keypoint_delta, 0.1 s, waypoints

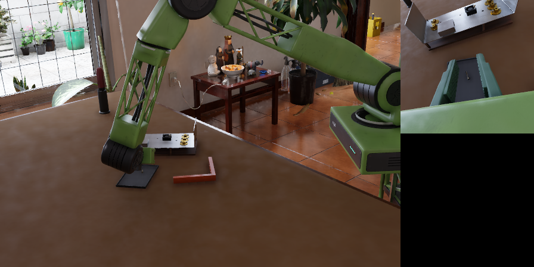R -207 667 1397, 12 46 88, 99 0 -14, 34. Base. Camera 725, -2 39 92, 100 4 0

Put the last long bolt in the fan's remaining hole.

R514532487456484499456484521 B500500500
